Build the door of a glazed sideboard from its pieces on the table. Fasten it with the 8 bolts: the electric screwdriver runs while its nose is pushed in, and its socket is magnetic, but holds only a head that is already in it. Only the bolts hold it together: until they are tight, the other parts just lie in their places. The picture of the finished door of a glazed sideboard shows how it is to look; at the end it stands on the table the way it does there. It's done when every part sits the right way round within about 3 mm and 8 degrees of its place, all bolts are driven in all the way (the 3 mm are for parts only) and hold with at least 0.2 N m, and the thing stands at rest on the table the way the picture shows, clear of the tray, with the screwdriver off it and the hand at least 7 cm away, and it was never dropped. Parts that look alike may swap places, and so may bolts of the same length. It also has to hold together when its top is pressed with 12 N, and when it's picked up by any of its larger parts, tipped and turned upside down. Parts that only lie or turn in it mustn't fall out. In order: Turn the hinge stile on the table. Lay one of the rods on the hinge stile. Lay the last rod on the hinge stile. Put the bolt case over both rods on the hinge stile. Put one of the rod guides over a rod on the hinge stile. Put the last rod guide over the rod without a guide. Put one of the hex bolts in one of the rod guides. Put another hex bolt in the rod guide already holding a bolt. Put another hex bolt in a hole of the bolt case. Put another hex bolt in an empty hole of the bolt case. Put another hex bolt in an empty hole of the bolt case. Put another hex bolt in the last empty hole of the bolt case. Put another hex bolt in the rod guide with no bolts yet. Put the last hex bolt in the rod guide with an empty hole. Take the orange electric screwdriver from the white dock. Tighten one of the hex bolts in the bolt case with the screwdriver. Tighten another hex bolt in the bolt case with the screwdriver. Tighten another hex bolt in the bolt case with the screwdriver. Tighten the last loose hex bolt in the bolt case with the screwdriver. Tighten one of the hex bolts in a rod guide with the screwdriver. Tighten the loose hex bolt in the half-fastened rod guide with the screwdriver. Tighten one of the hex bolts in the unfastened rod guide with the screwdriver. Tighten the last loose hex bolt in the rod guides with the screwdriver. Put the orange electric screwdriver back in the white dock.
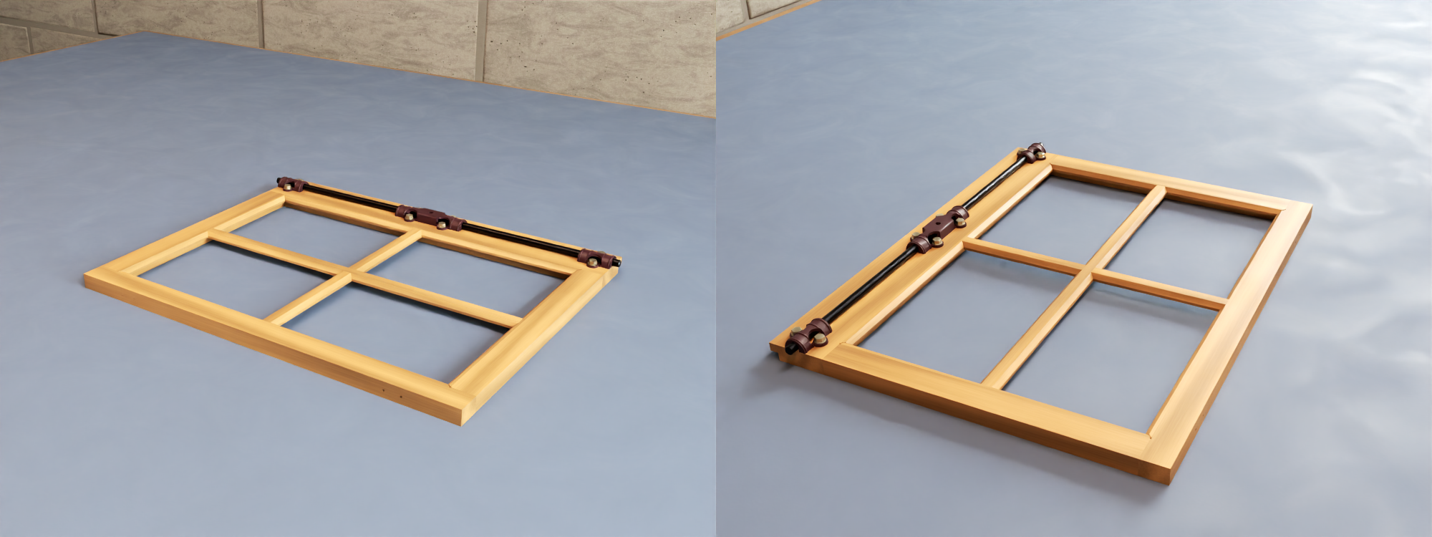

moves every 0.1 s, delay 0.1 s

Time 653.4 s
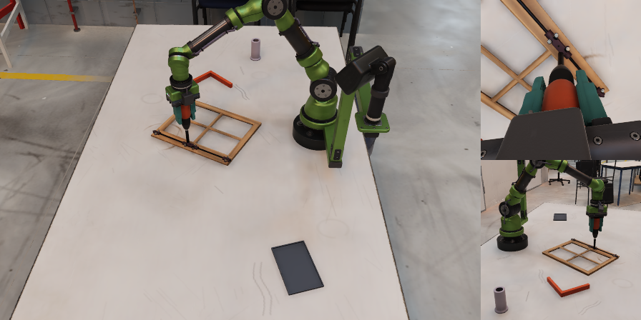C544 R451732540499600500414500449037e519643559

R500506500
hold
hold
hold
hold
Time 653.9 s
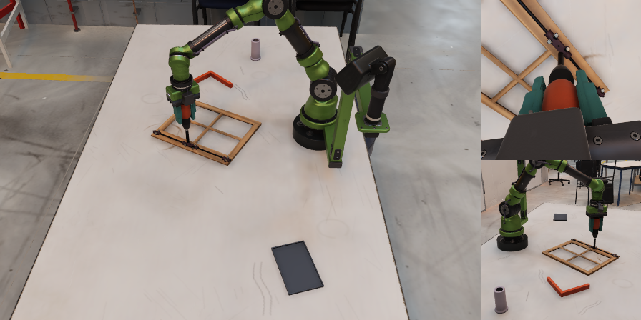C544 R451732540499600500414500449037e519643559

hold
hold
hold
hold
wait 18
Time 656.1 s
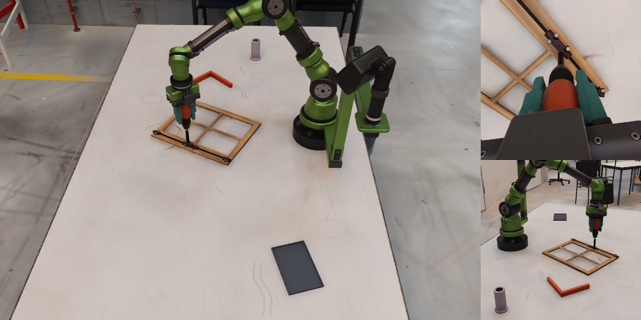C544 R451732540499600500414500449037e519643559

hold
hold
hold
hold
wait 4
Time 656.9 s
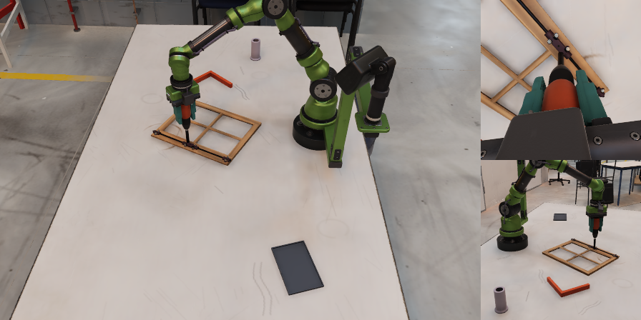C544 R451732540499600500414500449037e519643559

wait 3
R500503500
R501500500500500501500
R503499499502500504500
R506499497504500507500
R508500495505499509500
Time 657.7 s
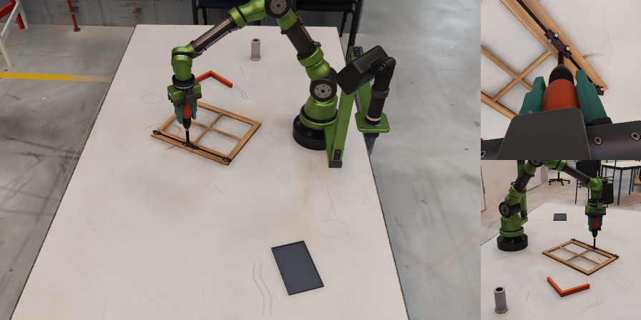C544 R452732539494600503414496449037e523640558

R510502495506500511500
R510502495507500511500
R509503495507500511500
R509503496506500511500
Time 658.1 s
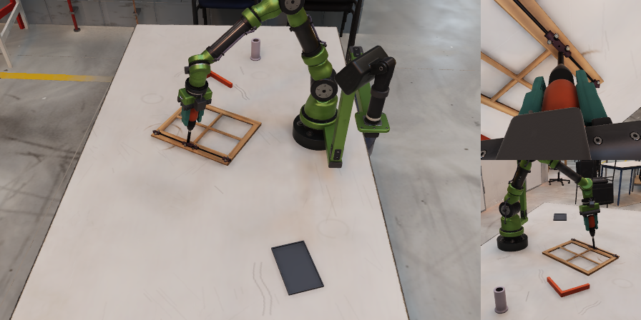C544 R457732537477597513416487448037e531636553

R509503496506500510500
R508502496506500509500
R507502496505500509500
R504498497503500506500
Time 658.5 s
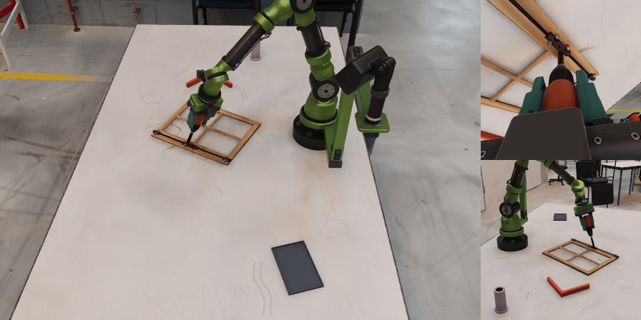C544 R460733535463590521418479446037e537634550

R502494498502500503500
R501492498499503502500
R500492499497508502500
R497493499493516502500
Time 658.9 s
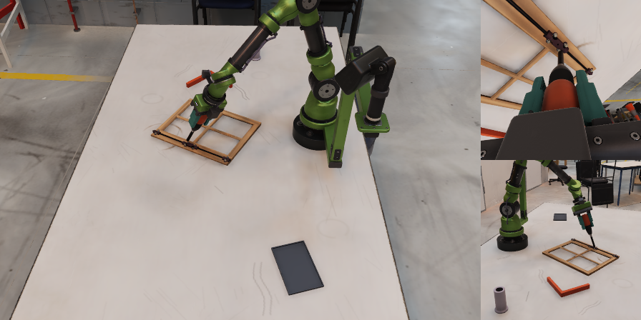C544 R461731534460589522416475451038e539633549

R494495499490523502500
R493496499488529501500
R493497499487532501500
R492497499487533500500
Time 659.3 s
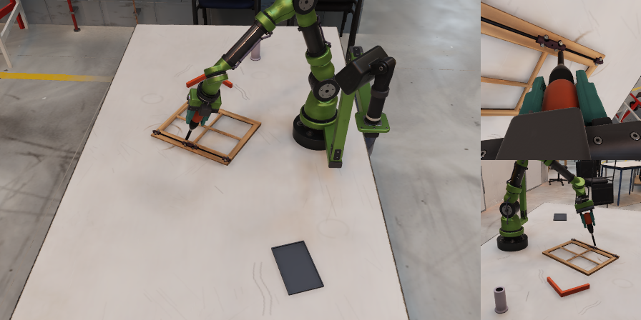C544 R458729534468592521405468493038e536634549

R491497499488533500500
R490496500489533499500
R491496501490533499500
R491497502490534499500
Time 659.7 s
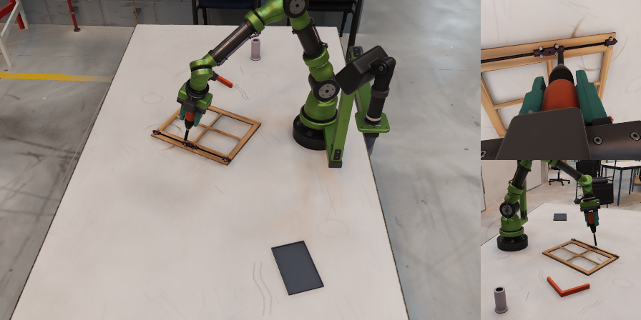C544 R454728534480596519415473545037e530637548

R490497502490534498500
R491498502491534498500
R491499502492534498500
R492499501493534498500
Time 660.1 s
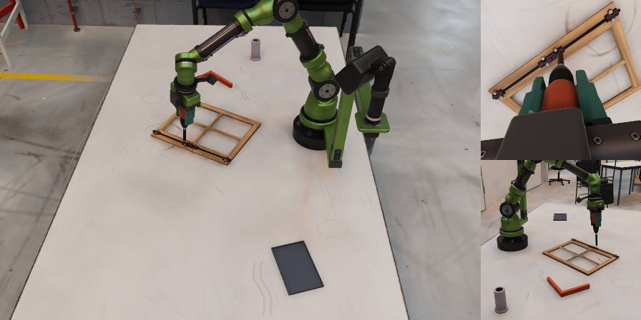C544 R450727535491599513449484585037e524640548

R493499502493534498500
R494499503493534499500
R494498504494534499500
R495498503495534499500
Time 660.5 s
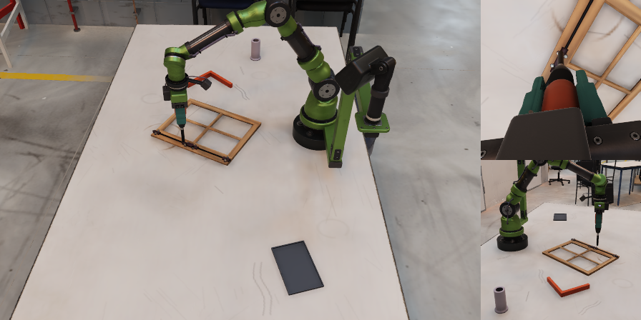C544 R447727536498600505498495600037e519643548

R496498502496532499500
R497499502497528500500
R498499501498523501500
R499499500498516501500
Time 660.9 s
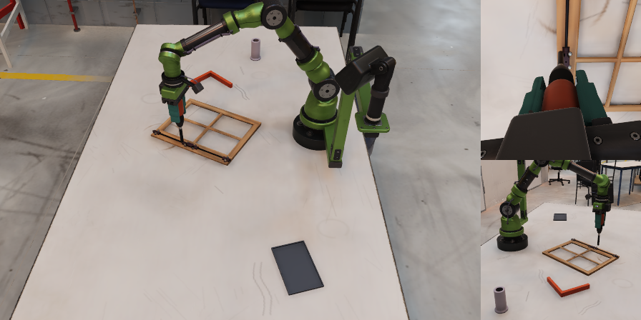C544 R446727537500600501540499592037e518644548

R499499500499511500500
hold
R500499500500502500500
hold
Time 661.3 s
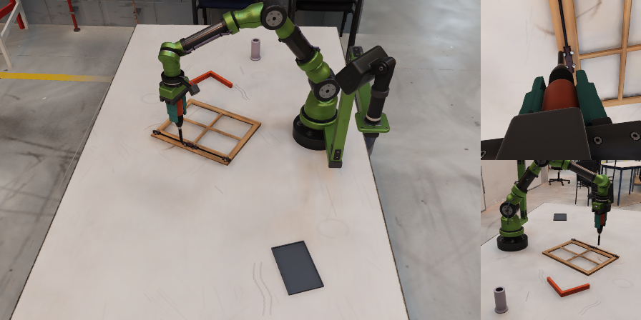C544 R445727537500600500549500587037e518644547

hold
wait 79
R504501500
R507503500
R507505500
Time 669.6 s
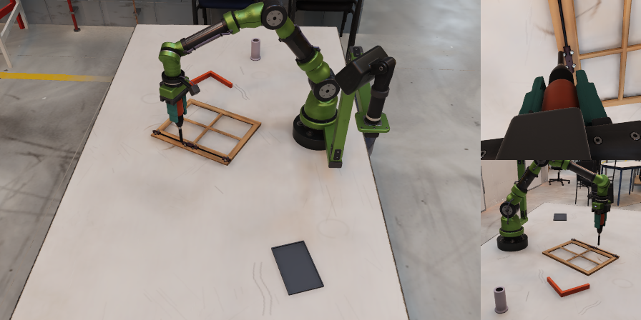C544 R447728537500600500549500587037e519643547

R504505500
R502503500
hold
hold
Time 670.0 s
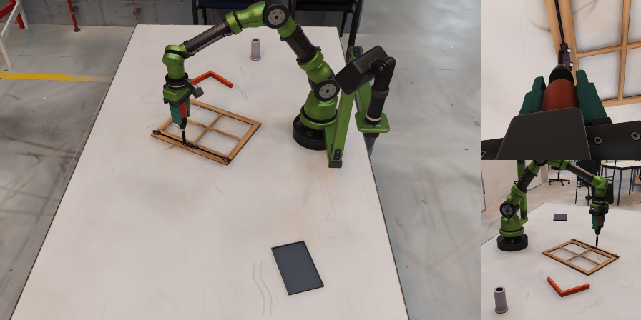C544 R448729537500600499549501587037e519643547

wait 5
R500500500
R500501500
R500502500
hold
R500501500
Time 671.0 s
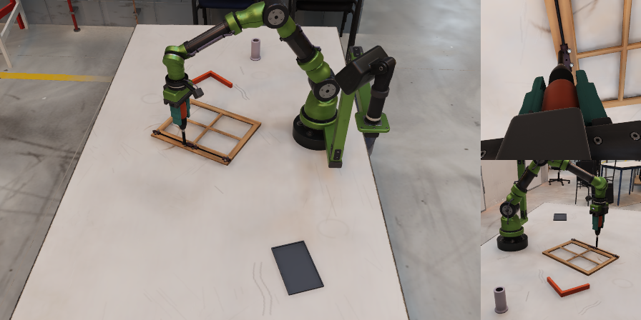C544 R448730537500600499549501587037e519643547

hold
R501502500
R501502501
R501502501
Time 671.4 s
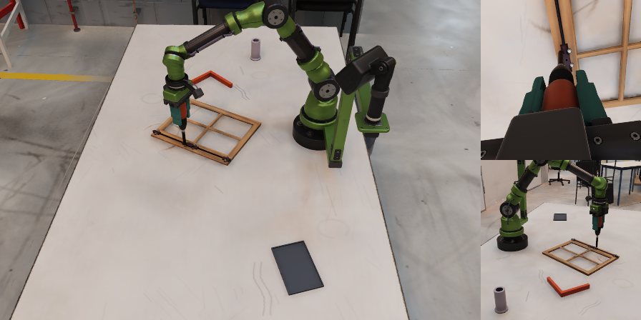C544 R448730537500600499549501587037e519643548

hold
hold
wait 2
R501503501
R501504501
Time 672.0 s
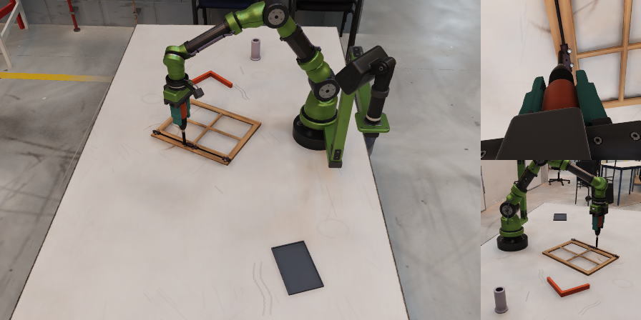C544 R448730537499600499549501587037e519643548

R501505501
R501506501
R501507501
R501507501
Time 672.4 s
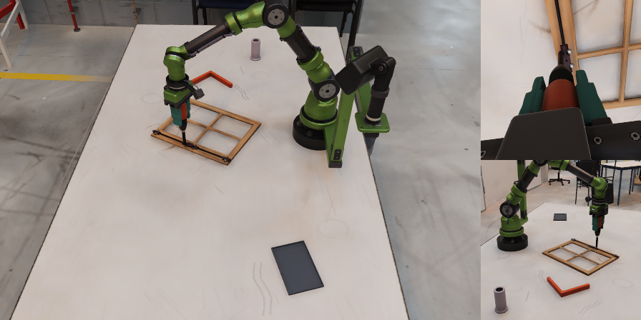C544 R448731537499600499549501587038e519643548

hold
R500505500
R500506501
R501506501
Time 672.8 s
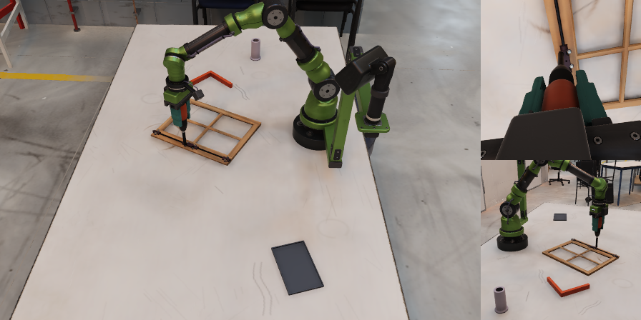C544 R448732537500600499549501587037e519643547

hold
hold
hold
hold
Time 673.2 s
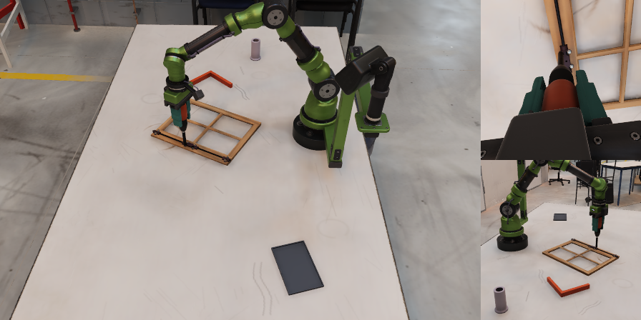C544 R448732537500600499549501587037e519643548

hold
hold
hold
hold
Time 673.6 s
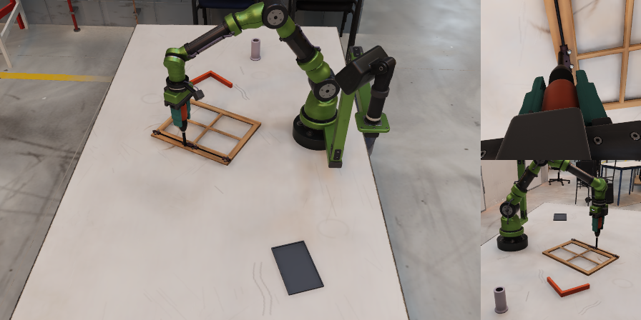C544 R448732537500600499549501587037e519643548

hold
hold
hold
hold
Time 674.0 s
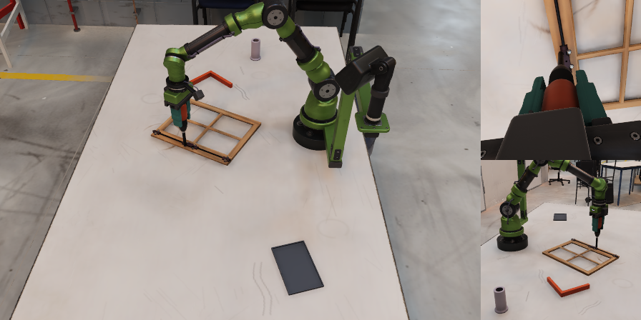C544 R448732537500600499549501587037e519643548

R500506500
hold
R500506500
R500506500
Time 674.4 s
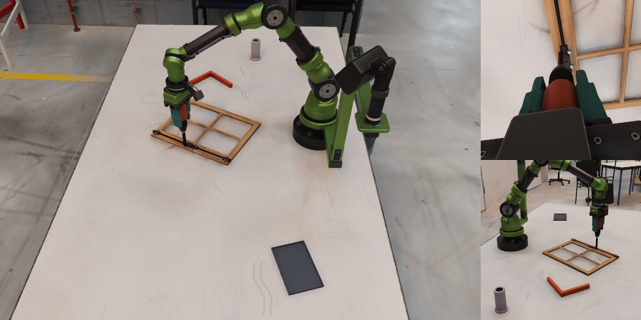C544 R448732537500600499549500587037e519643547

R500507500
hold
hold
hold
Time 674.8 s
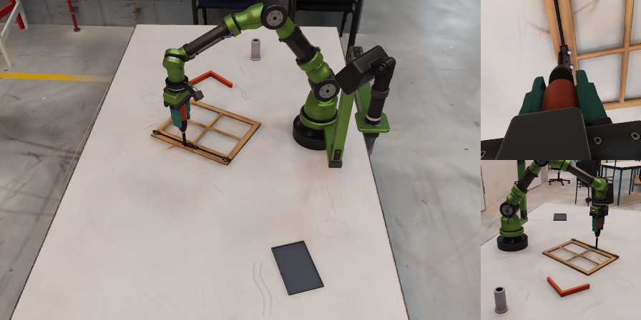C544 R448732537500600500549500587037e518644547

hold
hold
hold
hold
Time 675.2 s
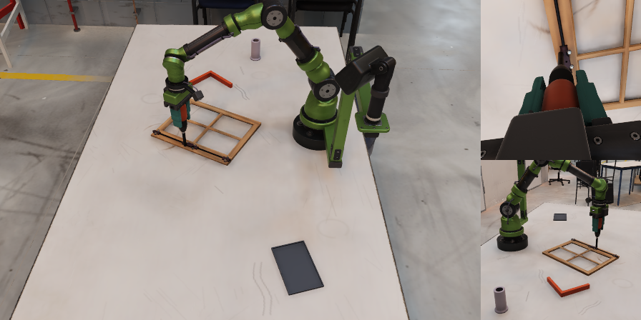C544 R448732537500600500549500587037e518644547

Re499501495
hold
hold
hold
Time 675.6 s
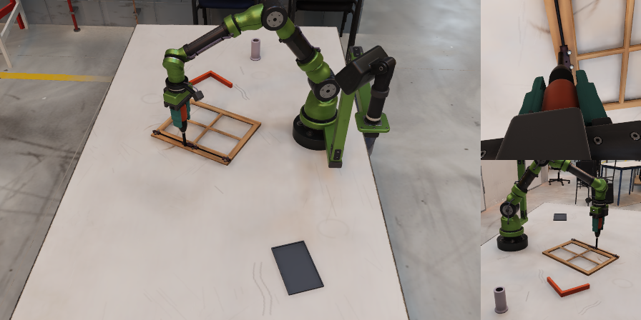C544 R448732537500600500549500587037e518644546

hold
hold
hold
hold
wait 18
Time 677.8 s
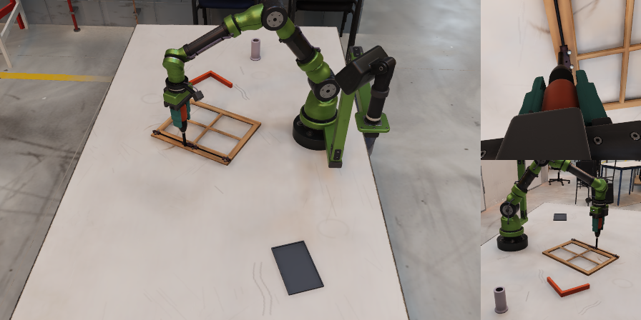C544 R448732537500600500549500587037e518644546

hold
hold
hold
hold
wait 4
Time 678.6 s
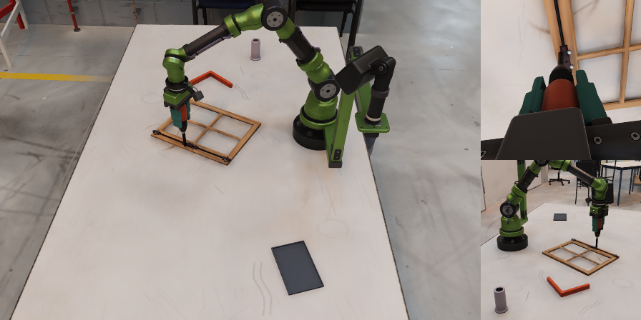C544 R448732537500600500549500587037e518644546

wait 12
R500503500
R500499500499500499500
R497498501497500496500
R494500503495500493500
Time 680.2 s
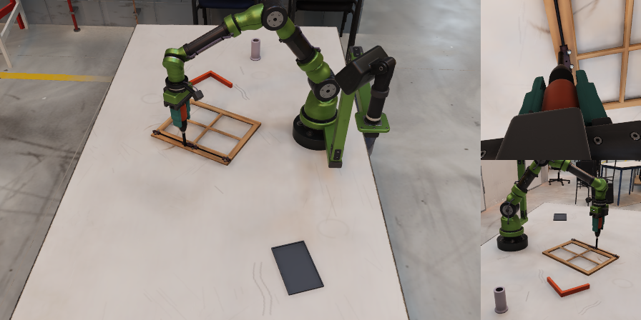C544 R448731537501600499549500587037e517644547

R491501504494500490500
R490501505493500489500
R489502506493500489500
R489502505493500489500
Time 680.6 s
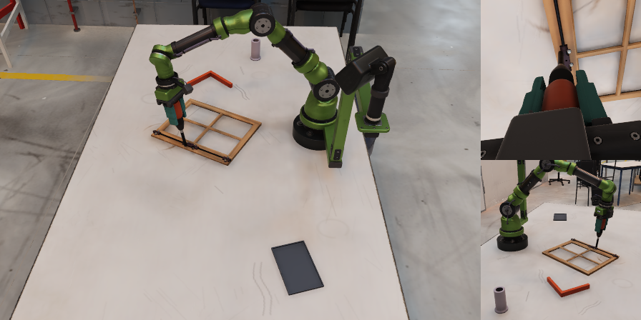C544 R444732539517598490549500587037e507653550

R489503505494500490500
R490503505494500491500
R490502506494500492500
R491501505495501493500
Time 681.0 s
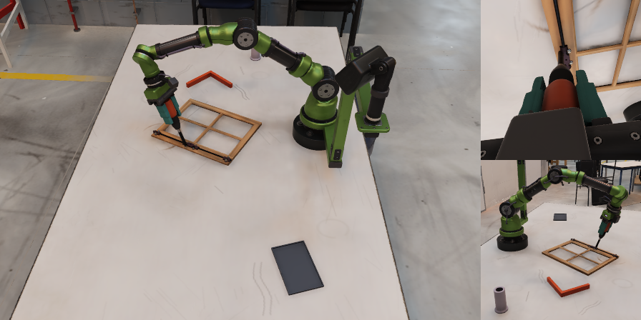C544 R440733541533592481549500587037e496667553

R493497503497501495500
R496493501498500497500
R494489503500500501500
R488486506503500505500
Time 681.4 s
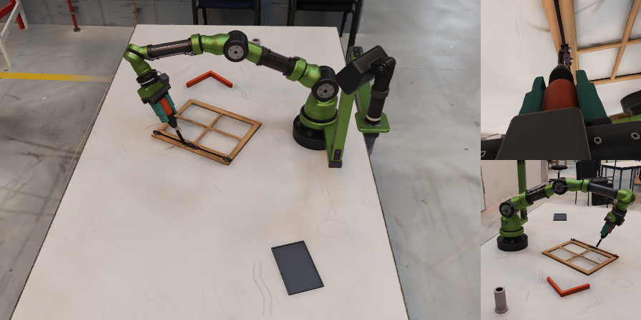C544 R437732543539589477549501587037e492674555

R478485510508500512500
R469486513512500520500
R467490515512500523500
R470496514511500521500
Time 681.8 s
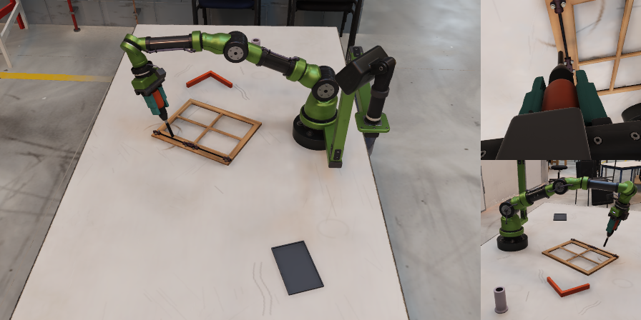C544 R427726547519598489549500587037e494670553

R477500511508500515500
R484501508504500508500
R492501506502500504500
hold
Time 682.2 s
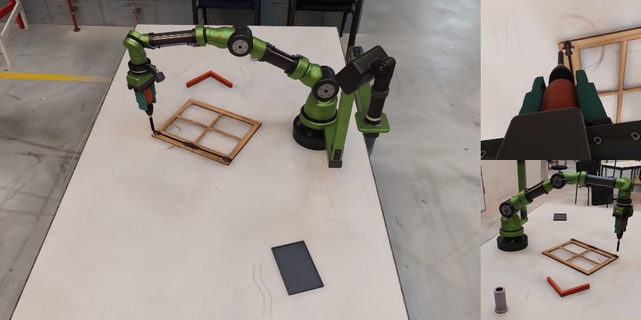C544 R418726552501600499549501587037e496668552

R500499500
hold
hold
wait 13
R502501500
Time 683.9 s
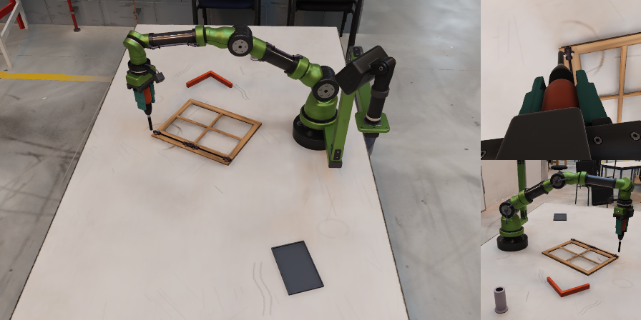C544 R418726552500600499549501587037e496668552

R506504500
R508505499
R507505500
R504504500
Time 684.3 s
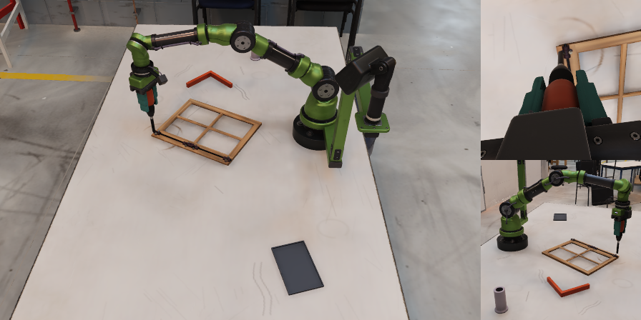C544 R421729552500600499549501587037e498664552

R502502500
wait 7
R500500500
R500501500
R500502500
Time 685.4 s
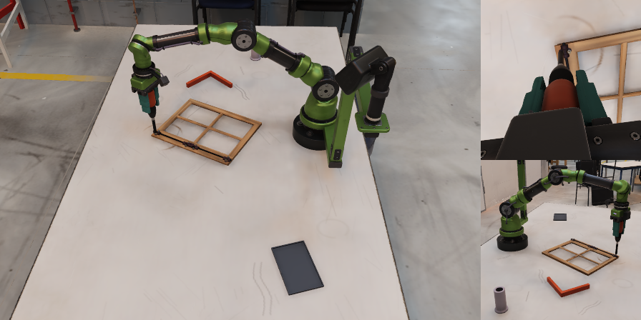C544 R421730552500600499549501587037e498663552

hold
R500501499
R500501499
R501501499
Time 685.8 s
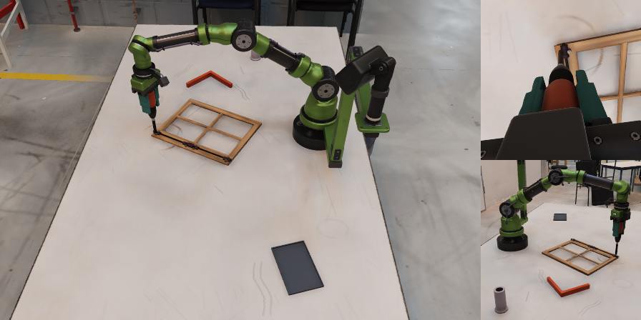C544 R421730552500600500549500587037e498664552

hold
hold
hold
R499500501
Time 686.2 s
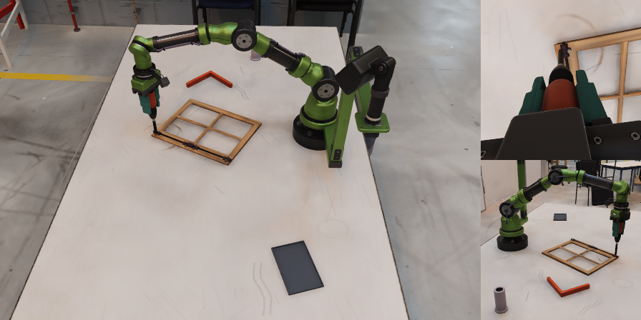C544 R421730552500600499549501587037e499663552

hold
R499500501
R499500501
R499500502
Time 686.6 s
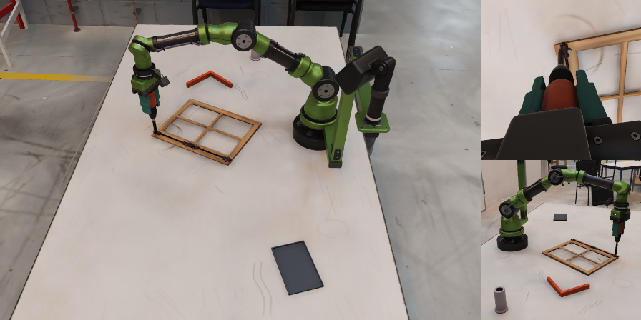C544 R421730552500600499549501587037e498663552

hold
hold
hold
R500500499
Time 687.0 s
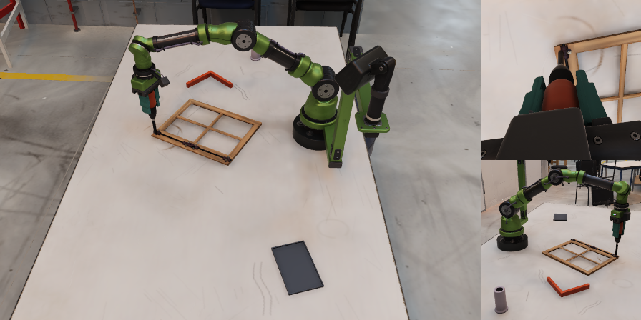C544 R421730552500600499549501587037e499663553

hold
hold
hold
hold
